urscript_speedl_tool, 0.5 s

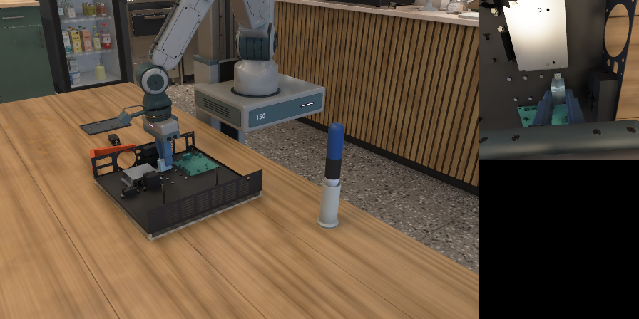R -194 496 1032, 7 100 6, -61 0 79, 18. Base. Camera 1304, 0 43 90, 100 0 0

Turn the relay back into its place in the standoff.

speedl(in_tool([0.000, 0.000, -0.002, 0.00, 0.00, 0.00]), a=5)
rq_move(222)
set_base([0.000, 0.000, 0.000])
